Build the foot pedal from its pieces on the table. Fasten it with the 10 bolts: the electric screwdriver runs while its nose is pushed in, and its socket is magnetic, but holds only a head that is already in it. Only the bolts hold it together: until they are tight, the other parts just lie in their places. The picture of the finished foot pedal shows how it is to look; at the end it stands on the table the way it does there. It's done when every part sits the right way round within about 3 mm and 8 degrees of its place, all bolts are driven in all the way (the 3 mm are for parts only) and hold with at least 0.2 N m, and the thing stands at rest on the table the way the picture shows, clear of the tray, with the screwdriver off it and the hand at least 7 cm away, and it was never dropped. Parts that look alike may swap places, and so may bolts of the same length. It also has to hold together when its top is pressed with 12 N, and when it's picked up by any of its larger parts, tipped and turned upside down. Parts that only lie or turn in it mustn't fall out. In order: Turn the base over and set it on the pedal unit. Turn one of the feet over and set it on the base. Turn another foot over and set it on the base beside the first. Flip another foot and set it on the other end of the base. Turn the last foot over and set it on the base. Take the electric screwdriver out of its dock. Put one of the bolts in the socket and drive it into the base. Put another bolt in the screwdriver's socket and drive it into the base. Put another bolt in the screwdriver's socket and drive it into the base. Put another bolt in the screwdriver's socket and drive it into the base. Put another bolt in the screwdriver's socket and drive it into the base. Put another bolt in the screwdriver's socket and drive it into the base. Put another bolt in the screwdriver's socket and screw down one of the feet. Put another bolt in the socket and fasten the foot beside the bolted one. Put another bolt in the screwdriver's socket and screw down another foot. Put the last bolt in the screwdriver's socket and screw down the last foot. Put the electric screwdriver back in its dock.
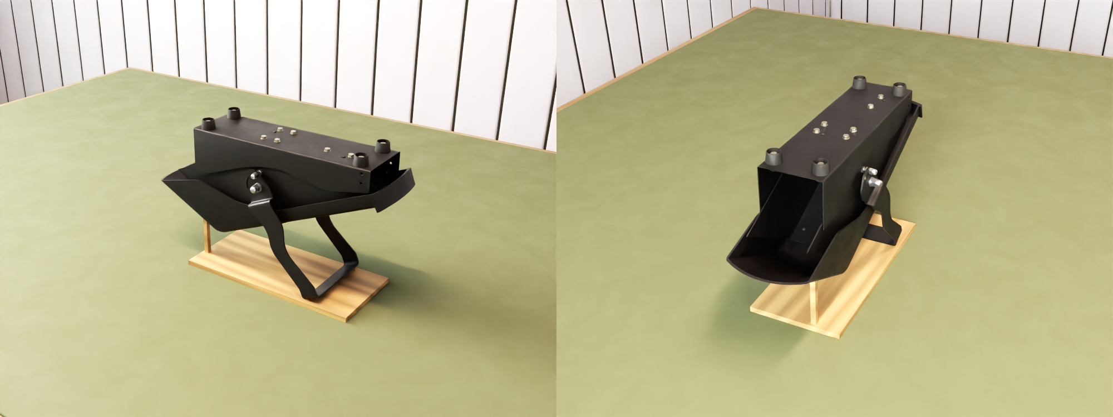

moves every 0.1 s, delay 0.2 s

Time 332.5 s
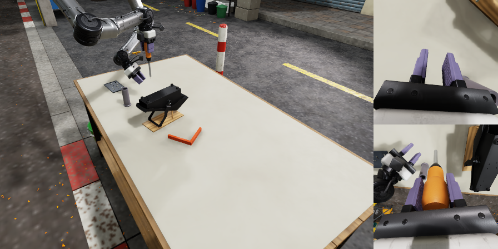C537 R448614566500600501577500436037e399569502 L431670583562576481470501405028e431601660

R504482454500495500500e487478470 L456509527512517524500e509494516
R503484455500495500500 L456509528513516523500
R504487452499495500500 L458508526514516522500
R504491450499494500500 L458507527515516521500e505499499
R503495452500494500500 L457506529517516520500
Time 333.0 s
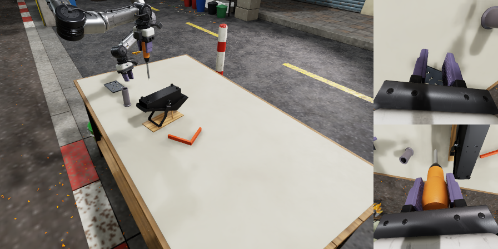C537 R450605538500600501583500444037e389557483 L404675599515598490440501420028e434599670

R503498453500495500500 L455506531519517519500
R503500454499495500500 L455505531521517519500e493504485
R503502459499496500500 L457506530522516517500
R503504469500497500500 L460507527522516515500
R502506479 L466509524518514513500
